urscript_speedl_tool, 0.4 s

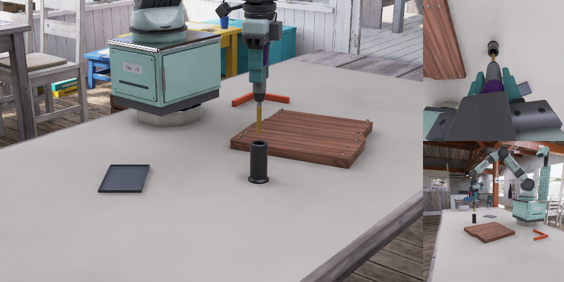R 97 338 1332, 0 100 0, -35 0 -94, 35. Camera 583, -1 34 94, 100 1 0

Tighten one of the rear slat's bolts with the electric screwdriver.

speedl(in_tool([-0.041, -0.123, -0.037, 0.00, 0.00, 0.08]), a=5)
rq_move(187)
